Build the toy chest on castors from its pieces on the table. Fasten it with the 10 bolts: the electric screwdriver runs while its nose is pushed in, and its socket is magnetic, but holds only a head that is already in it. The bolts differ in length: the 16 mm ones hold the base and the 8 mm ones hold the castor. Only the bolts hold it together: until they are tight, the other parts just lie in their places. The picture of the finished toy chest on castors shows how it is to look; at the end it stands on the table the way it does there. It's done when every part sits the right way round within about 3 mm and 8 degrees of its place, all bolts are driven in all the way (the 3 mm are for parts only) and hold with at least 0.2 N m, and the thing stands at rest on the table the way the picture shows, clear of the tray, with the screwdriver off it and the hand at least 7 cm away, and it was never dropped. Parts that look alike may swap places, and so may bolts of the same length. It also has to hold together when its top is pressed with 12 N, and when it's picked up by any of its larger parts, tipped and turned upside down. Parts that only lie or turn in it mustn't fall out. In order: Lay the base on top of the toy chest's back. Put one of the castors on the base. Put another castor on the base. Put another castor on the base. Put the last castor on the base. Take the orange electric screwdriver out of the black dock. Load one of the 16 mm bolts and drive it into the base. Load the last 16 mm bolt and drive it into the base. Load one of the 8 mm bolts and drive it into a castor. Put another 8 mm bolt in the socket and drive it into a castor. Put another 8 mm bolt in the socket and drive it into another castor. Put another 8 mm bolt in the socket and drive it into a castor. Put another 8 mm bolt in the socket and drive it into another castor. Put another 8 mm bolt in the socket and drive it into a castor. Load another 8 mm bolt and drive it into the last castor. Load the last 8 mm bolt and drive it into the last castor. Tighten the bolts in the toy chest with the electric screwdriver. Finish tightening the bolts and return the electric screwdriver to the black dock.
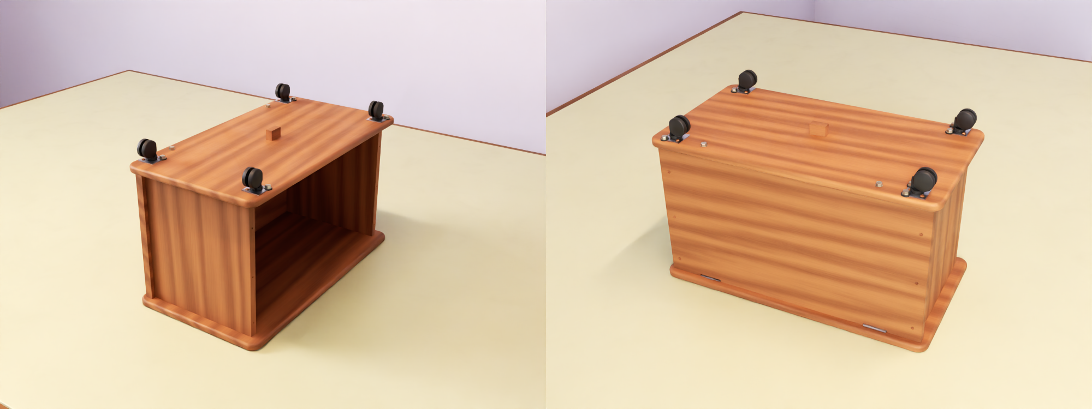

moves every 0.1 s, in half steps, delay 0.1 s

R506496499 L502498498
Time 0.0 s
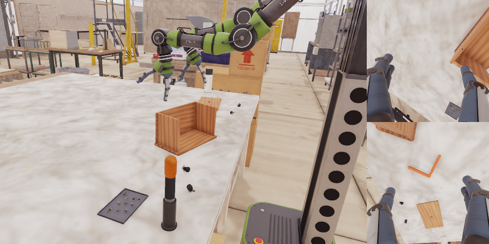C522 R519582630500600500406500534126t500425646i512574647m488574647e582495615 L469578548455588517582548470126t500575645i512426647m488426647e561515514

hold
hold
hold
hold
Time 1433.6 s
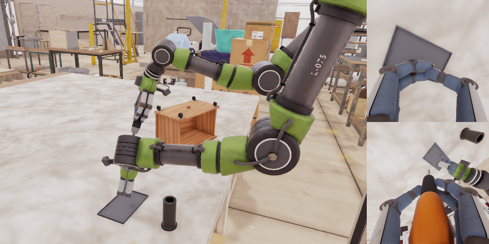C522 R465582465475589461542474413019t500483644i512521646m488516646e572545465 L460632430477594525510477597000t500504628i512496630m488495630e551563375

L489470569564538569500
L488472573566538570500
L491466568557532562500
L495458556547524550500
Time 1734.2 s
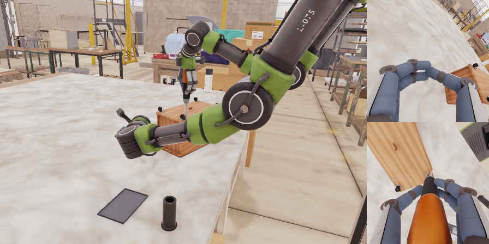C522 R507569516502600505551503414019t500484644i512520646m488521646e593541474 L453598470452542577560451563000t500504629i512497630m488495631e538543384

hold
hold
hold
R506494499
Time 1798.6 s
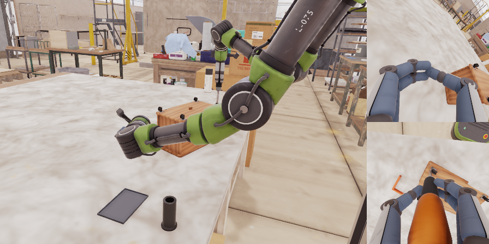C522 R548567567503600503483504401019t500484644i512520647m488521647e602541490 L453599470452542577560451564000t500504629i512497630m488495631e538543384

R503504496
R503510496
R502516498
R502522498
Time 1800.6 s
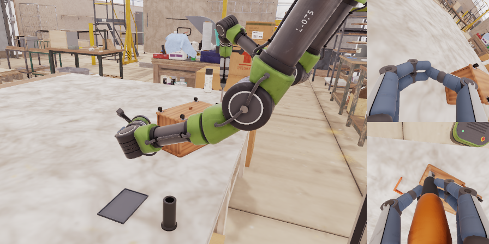C522 R553562564503600503483504401019t500484645i512520647m488521647e604542489 L453598470452542577560451564000t500504629i512497630m488495631e538543384

R501510494
R501504496
hold
hold
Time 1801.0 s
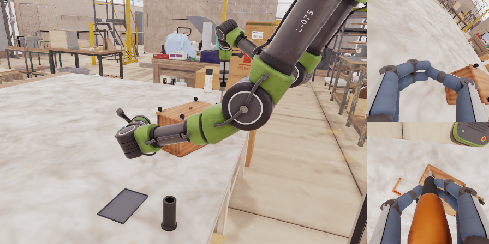C522 R553565564503600503483504401019t500484645i512520647m488521647e605543488 L453598470452542577560451564000t500504629i512497630m488495631e538543384

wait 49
R500496498
R496496499
R494498501
R493502503
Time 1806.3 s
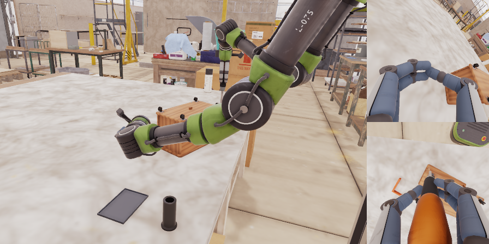C522 R552566564503600503483504401019t500484645i512520647m488521647e605543488 L453598470452542577560451564000t500504629i512497630m488495631e538543384

R498506502
R500508500
R503508496
R503512496i500482493
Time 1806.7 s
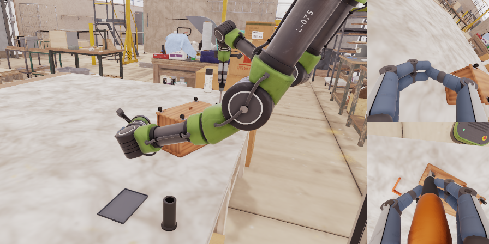C522 R551567565503600503483504401019t500484645i512520647m488521647e604543488 L453599470452542577560451564000t500504629i512497630m488495631e538543384

R503518496
R503524496
R502524498
R502522498
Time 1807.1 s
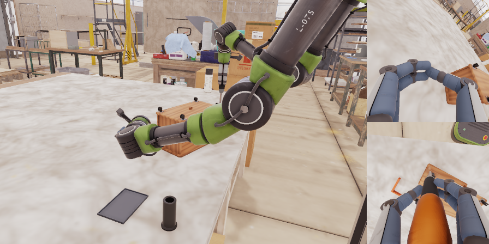C522 R552569564503600504484504401019t500484644i512520646m488521647e605543488 L453598470452542577560451563000t500504629i512497630m488495631e538543384

R502522500
hold
R504510499i500483494
R508468502
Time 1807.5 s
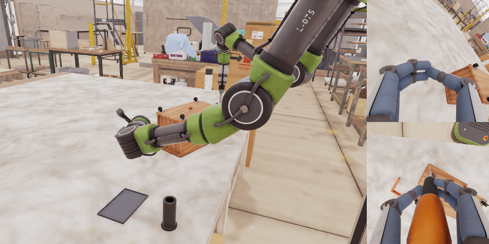C522 R551569564503600504484504401019t500484644i512520646m488521647e605543488 L453598470452542577560451563000t500504629i512497630m488495631e538543384

R509424504
R505406505
R498416502
R494448497
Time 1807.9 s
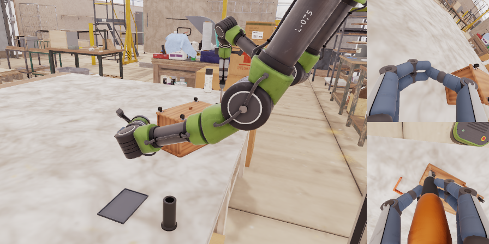C522 R552561565503600503484504401019t500484645i512520646m488521647e603542490 L453599471452542577560451564000t500504629i512497630m488495631e538543384

R497474495
hold
hold
hold
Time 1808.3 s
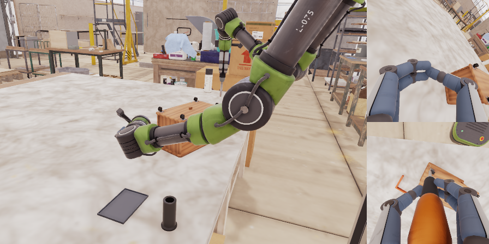C522 R551555565503600503483504401019t500484645i512520646m488521647e601540492 L453598470452542577560451564000t500504629i512497630m488495631e538543384

hold
hold
hold
hold
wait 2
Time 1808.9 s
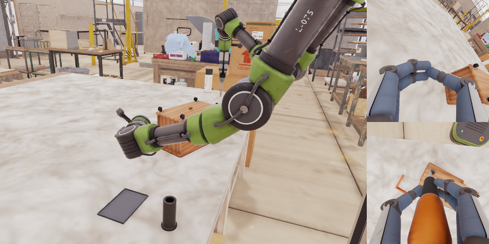C522 R551555565503600503483504401019t500484645i512520646m488521647e601540492 L453599470452542577560451564000t500504629i512497630m488495631e538543384

hold
hold
hold
hold
hold
hold
hold
hold
hold
hold
hold
hold
hold
hold
hold
hold
hold
hold
hold
hold
hold
hold
hold
hold
hold
hold
hold
hold
hold
hold
hold
hold
hold
hold
hold
hold
hold
hold
hold
hold
hold
hold
hold
hold
hold
hold
hold
hold
hold
hold
hold
hold
hold
hold
hold
hold
Ri500482493
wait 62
R500492498 L500496492
R501484496 L498496479
R498478487499504506500 L492492456
R494480470499510516500 L485490428
R491488453499516528500 L478486404
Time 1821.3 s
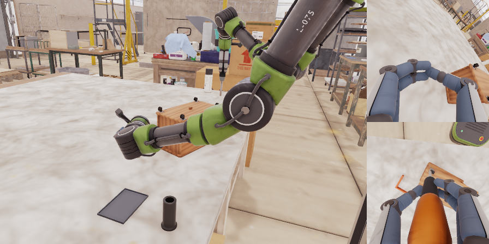C522 R551553565502600503483503402019t500484645i512520646m488521647e600540492 L452598468452542577560451564000t500504629i512497630m488495631e539543383

R489498441497520536500 L473482385
R486502436496524542500 L469478378
R482506433494524542500 L466474373
R483508431492526541500 L464474373
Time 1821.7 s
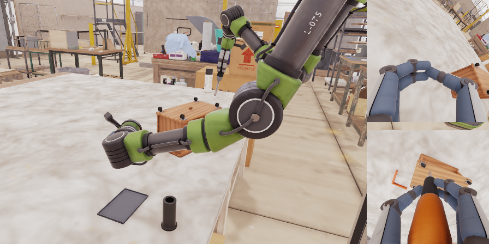C522 R548553556484599503472498404019t500484645i512520646m488521647e605543487 L448595450452542577560451563000t500504629i512497630m488495631e540544376

R485510430490526541500 L466476369
R487508428488526540500 L469478366
R486506426486526540500 L470480362
R484504426483526537500 L471482368
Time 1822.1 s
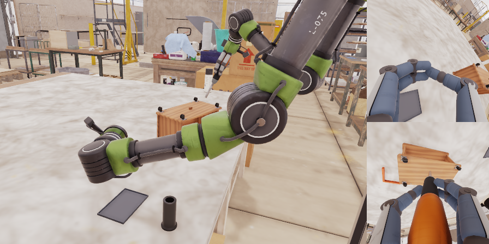C522 R544555545461592503460486410019t500484645i512520646m488521647e613547478 L441592428453542577560451563000t500504629i512497630m488495631e537544370

R482506427481526537500 L472486381
R480508427477526534500 L476488406
R482510427475526534500 L482490433
R482512423473528532500 L489492461
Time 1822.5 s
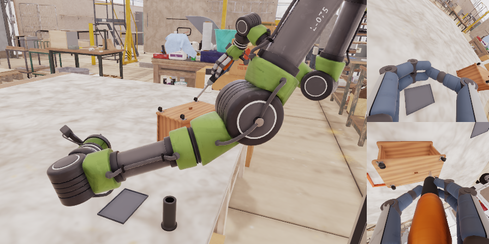C522 R540556532442581502451467419019t500484645i512520646m488521647e621550470 L436589407452542577560451563000t500504629i512497630m488495631e531541363

R483512419472528531500
R481512419470528529500
R477512420466526526500 L504498499
R475512420465526524500
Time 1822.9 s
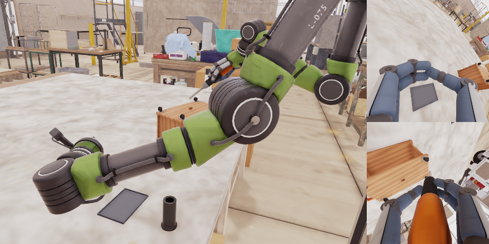C522 R536558519428569501447446435019t500484645i512520646m488521647e629550463 L434588402452542577560451563000t500504629i512497630m488495631e529540361

R475510420463526521500
R475510418464526519500
R476510414462526517500
R474510411460526515500
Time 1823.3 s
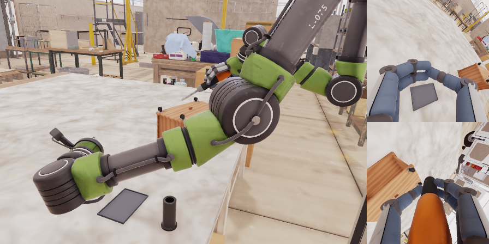C522 R530560505419559500447427456019t500484645i512520646m488521647e635550459 L434588402452542577560451563000t500504629i512497630m488495631e529540361

R475510410459526510500
R474510411458526508500
R474512411458526506500
R474512413458526504500
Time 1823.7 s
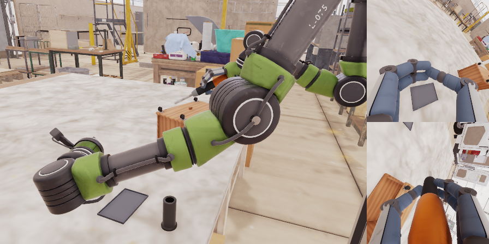C522 R525562490415552501448416483019t500484645i512519646m488521647e639550459 L434588402452542577560451563000t500504629i512497630m488495631e529540361

R476510412459526502500
R475508410458526498500
R475510410458526496500
R473510409459526492500
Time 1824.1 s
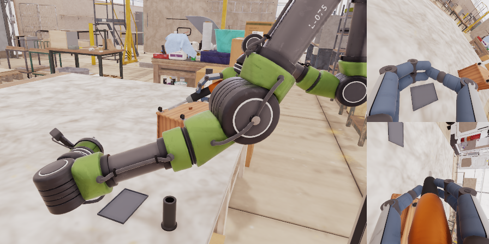C522 R520564475414551503449415512019t500484645i512519646m488521647e639550460 L434589402452542577560451563000t500504629i512497630m488495631e529540361

R474508413459526490500
R476504416461526488500
R477506418462526485500
R477506418463526483500
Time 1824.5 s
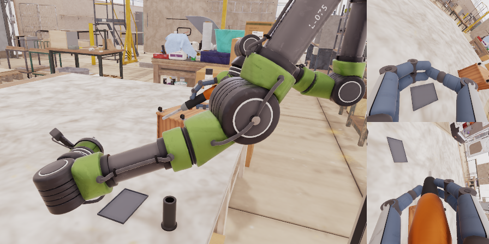C522 R515566459417556504450423540019t500484645i512519646m488521647e634550461 L434589402452542577560451563000t500504629i512497630m488495631e529540361

R477506418463526481500
R477506418466528477500
R475506420468528475500
R474506422470528474500
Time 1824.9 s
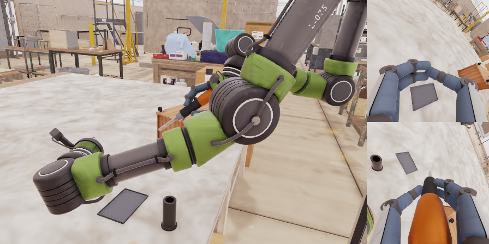C522 R510568445425566504451440563019t500484645i512519646m488521647e625550461 L434589402452542577560451563000t500504629i512497630m488495631e529540361

R476506424471526472500
R478504426473526470500
R479502429476526467500
R479500431478526465500
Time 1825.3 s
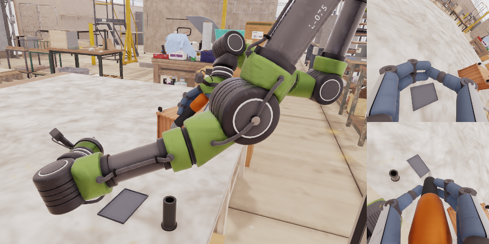C522 R506570432437578503454460580019t500484645i512519646m488521647e613549458 L434589402452542577560451563000t500504629i512497630m488495631e529540361

R478500433481526464500
R478502437483524462500
R480504437485524460500
R479504441488524459500
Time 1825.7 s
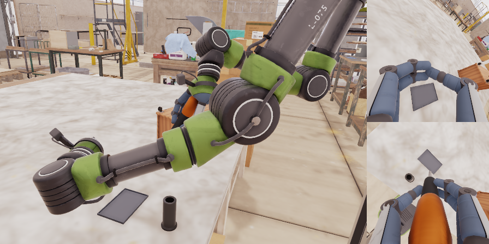C522 R501571420455590501461480590019t500484645i512519646m488521647e600545454 L434589402452542577560451564000t500504629i512497630m488495631e529540361

R479502441490524459500
R479502443490522459500
R478504445490522459500
R482516454491520464500
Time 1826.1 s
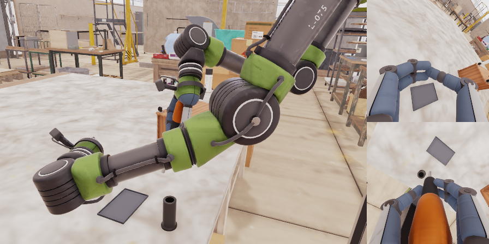C522 R498573410479598499472494596019t500484644i512519646m488521647e586538449 L434589402452542577560451564000t500504629i512497630m488495631e529540361

R488530465493516472500
R498536479495510483500
R502530490
R504518499
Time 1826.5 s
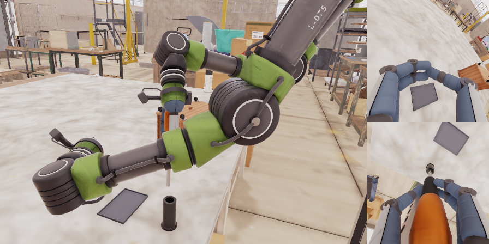C522 R495578403497600496481503598019t500484644i512519646m488521647e577532446 L434589402452542577560451563000t500504629i512497630m488495631e529540361

R504506501
hold
hold
hold
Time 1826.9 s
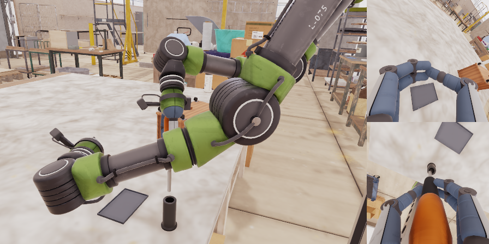C522 R495580403498600496482504598019t500484644i512519646m488521647e576532446 L434589402452542577560451563000t500504629i512497630m488495631e529540361

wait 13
R506504503502500500500
R507516505
R509534506
R509546506502500502500
